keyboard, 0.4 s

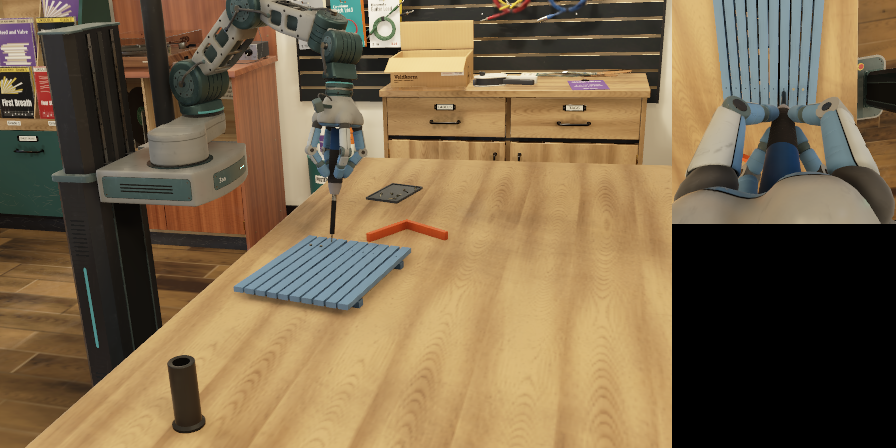R -26 452 1678, -10 97 -23, -34 18 92, 24, tips 0 -22 155, 20 0 155, 0 21 155, -22 0 155. Base. Camera 1400, -2 32 95, 100 5 0

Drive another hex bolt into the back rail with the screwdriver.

> a1 f8 s6 x15 index 0 0 -1 middle 1 0 -1
